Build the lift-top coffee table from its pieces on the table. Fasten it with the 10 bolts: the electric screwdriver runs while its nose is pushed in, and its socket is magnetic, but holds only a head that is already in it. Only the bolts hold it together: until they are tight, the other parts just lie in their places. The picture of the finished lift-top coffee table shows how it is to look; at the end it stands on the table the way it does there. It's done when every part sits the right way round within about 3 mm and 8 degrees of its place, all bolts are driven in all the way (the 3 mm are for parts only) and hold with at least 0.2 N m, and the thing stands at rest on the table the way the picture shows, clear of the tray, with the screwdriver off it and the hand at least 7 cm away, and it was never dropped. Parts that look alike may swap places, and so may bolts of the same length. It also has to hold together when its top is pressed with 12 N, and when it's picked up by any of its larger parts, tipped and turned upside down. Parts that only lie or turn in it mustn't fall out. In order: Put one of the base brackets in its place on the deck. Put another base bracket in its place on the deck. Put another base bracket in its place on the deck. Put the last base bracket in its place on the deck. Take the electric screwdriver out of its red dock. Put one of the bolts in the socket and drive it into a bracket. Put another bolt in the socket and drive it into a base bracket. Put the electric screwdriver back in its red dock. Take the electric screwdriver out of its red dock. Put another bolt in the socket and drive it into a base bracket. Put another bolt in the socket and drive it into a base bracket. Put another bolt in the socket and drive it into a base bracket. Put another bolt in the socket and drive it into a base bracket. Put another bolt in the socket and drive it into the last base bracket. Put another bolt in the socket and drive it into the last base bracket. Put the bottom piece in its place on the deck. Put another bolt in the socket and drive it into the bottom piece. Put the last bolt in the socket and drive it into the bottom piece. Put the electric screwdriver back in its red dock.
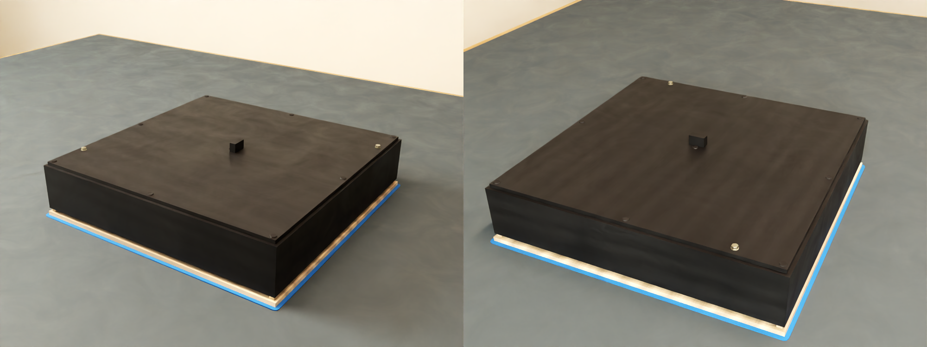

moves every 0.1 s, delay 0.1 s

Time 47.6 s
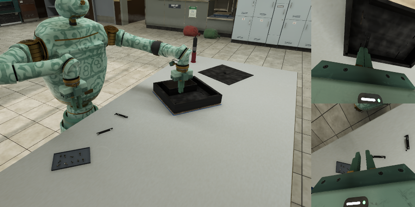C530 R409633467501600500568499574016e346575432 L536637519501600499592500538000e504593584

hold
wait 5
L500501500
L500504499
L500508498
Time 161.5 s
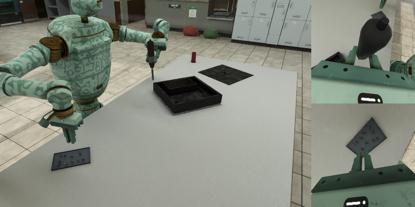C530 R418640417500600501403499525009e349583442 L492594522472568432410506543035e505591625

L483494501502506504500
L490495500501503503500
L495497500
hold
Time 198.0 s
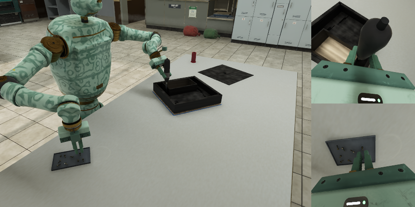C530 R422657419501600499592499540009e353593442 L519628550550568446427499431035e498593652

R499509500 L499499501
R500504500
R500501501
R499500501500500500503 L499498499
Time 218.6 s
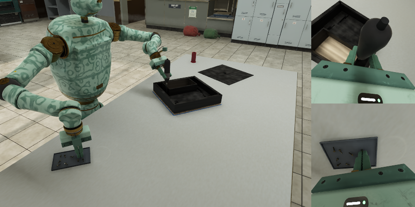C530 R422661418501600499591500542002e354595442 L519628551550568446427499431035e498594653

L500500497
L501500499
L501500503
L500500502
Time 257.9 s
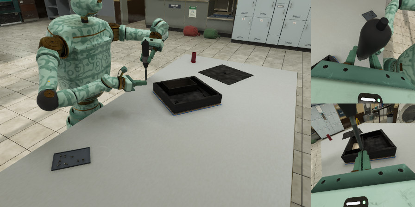C530 R487625524588520542543501410002e388611449 L486594522463567436413500550035e506585624

L500499501
L501499502
L499499502
L497499501
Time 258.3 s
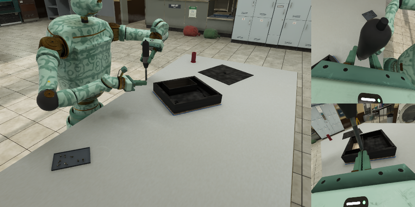C530 R487625524588520542543501410002e388611449 L486594522463567436413500550035e506585624

L499499499
L501498499500497500500
L501498500500489500500
L501498501499483500500
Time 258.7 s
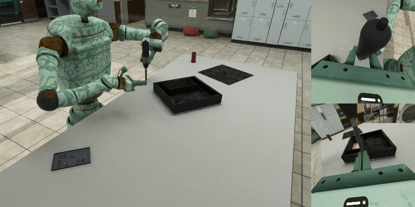C530 R487625524588520542543501410002e388611449 L486594521466567435411499546035e506585624

L500498501499482500500
L501499500500482500500
L502499500500481500500
L502499501500481500500
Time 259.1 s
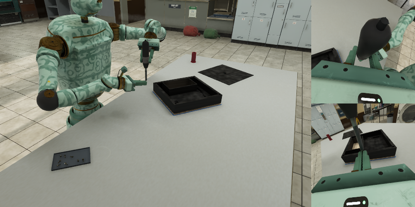C530 R487625524588520542543501410002e388611449 L487594521485567427402500519035e506582629

L501499502500482500500
L500498501500482500500
L500499500500481500500
L501499500500481500500
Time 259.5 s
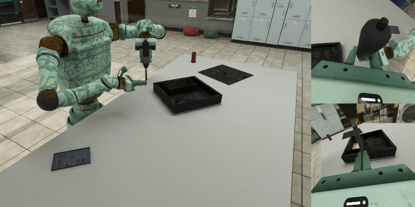C530 R487625524588520542543501410002e388611449 L488594521507567426400500490035e506578629

L502498501500481500500
L502499502500481500500
L500499502500482500500
L499499501500482500500
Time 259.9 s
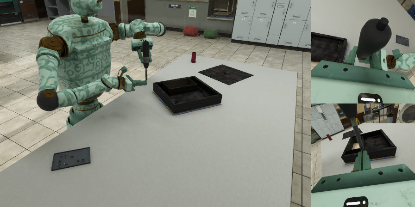C530 R487625524588520542543501410002e388611449 L489594522528567431407499462035e506572624

L501498501500481500500
L502499501501481500500
L501499502500481500500
L499499503500484500500
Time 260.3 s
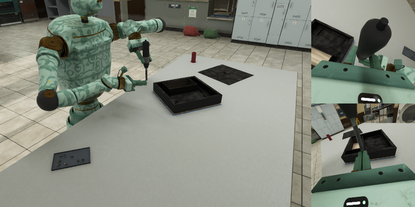C530 R487625524588520542543501410002e388611449 L490594522546567442422500438035e505564615

L499498502500492500500
L499498500
L499498500
L499497501500500500500
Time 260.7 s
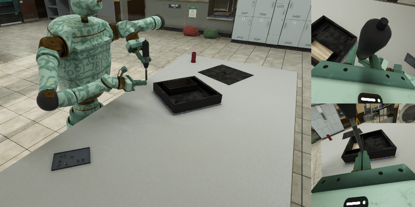C530 R487625524588520542543501410002e388611449 L490594522552567448429500429035e503559610

hold
hold
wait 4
L500498500
hold
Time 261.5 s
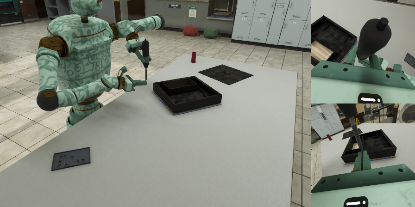C530 R487625524588520542543501410002e388611449 L490594522552568448429500429035e503558610

L499498500
hold
L499498501
L499498501
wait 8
L498499500
L497500499
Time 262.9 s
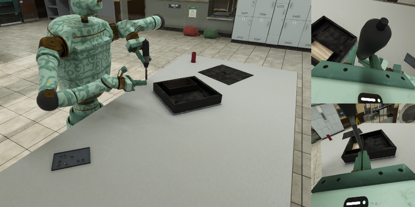C530 R487625524588520542543501410002e388611449 L490593522552568448429500429035e503558610

L498500499
L499500500
L500500501
L500499502
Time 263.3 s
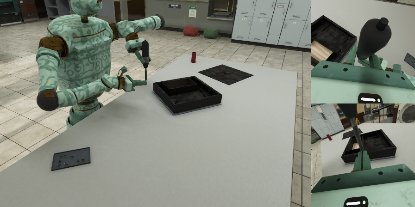C530 R487625524588520542543501410002e388611449 L489594522552568448429500429035e503558609

L498499502
hold
L499499499
L500499499501503500500
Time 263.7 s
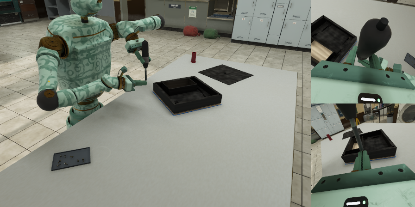C530 R487625524588520542543501410002e388611449 L489594522552567447429500429035e503558610

L500499500500510500500
L499499502500516500500
L498498501500518500500
L497499499500519500500
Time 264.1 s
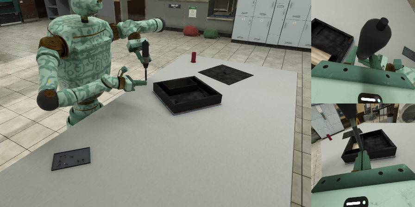C530 R487625525588520542543501410002e388610449 L489594522542568440418499443035e505563614

L498499499500519500500
L499499500500519500500
L498498501500519500500
L497498501500519500500
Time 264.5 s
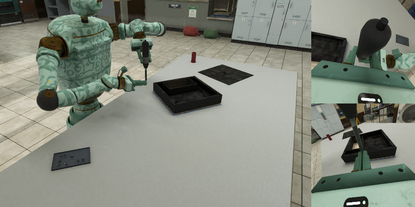C530 R487625524588520542543501410002e388611449 L488594521522568430405499469035e506572623

L497499500500519500500
L498499499499518500500
L499499500499519500500
L498498502500519500500
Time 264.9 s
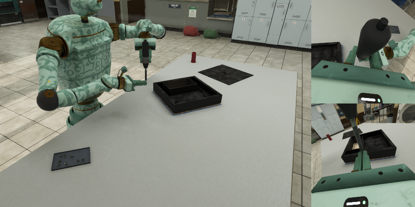C530 R487625524588520542543501410002e388611449 L487594521501568426400499497035e506577628

L497499502500518499500
L496499500500518499500
L498499499500519500500
L499499500499519500500
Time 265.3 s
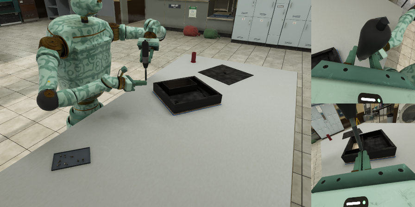C530 R487625524588520542543501410002e388611449 L486594521481568429403500526035e506581629

L498499502499519500500
L498498503500516499500
L499498501
L499497499
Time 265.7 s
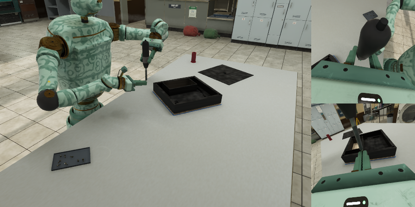C530 R487625524588520542543501410002e388611449 L486594522463567436413500549035e506584625

L499497500500500500500
hold
hold
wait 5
L499497501
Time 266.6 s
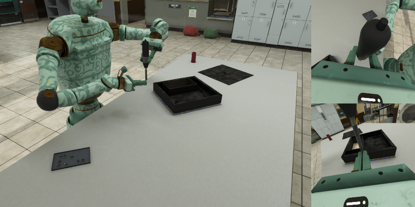C530 R487625524588520542543501410002e388611449 L486594522463568436413500550035e506583625

hold
hold
L500498500
hold
hold
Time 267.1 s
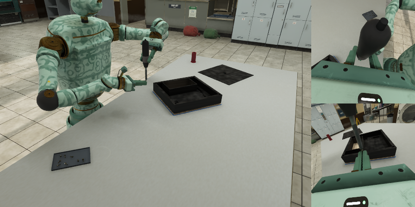C530 R487625524588520542543501410002e388611449 L486593522463568436413500550035e506583625

L499498501
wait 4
L499496500
L499495500
L500495501
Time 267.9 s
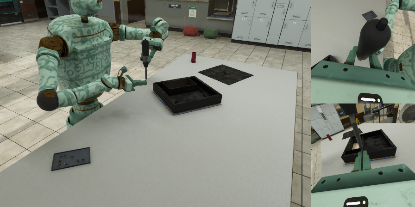C530 R487625524588520542543501410002e388611449 L486593521463568436413500550035e506583624

L500495501
L500495501
L499496500
hold
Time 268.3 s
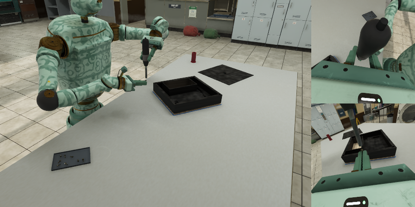C530 R487625524588520542543501410002e388611449 L486591522463568436413500550035e506582624

hold
hold
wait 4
R494500498
R487500494
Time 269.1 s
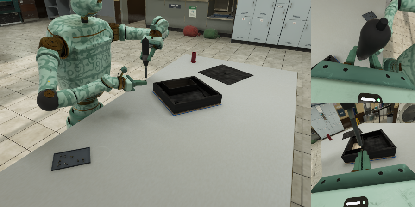C530 R487625524588520542543501410002e388611449 L486591521463568436413500550035e506582624

R479499490
R472499487
R469501483502501503500
R471503481506502507500
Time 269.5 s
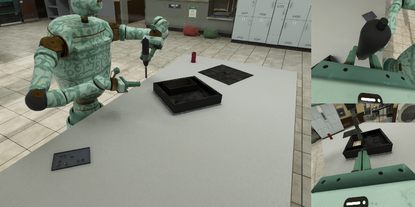C530 R477625519588520542543501410002e378609446 L486591521463567436413500550035e506582624

R475507475512504514500
R479511468519507523500
R482512465522511528500
R483512464522513528500
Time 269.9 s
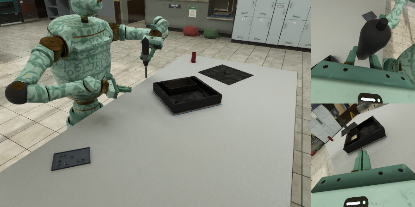C530 R466629507585534541530532410002e364599442 L486591521463567436413500550035e506582624

R482512463521515528500
R481512462521517528500
R481512463520519528500
R481512463519521527500
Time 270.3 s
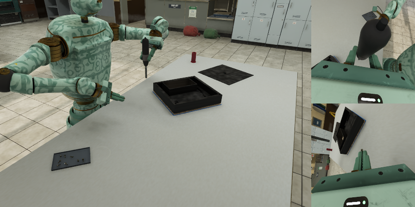C530 R458634490575555536489564424002e355584440 L486591521463567436413500550035e506582624

R481512462518522527500
R481512463516523526500
R480511463515525526500
R480511462513527525500
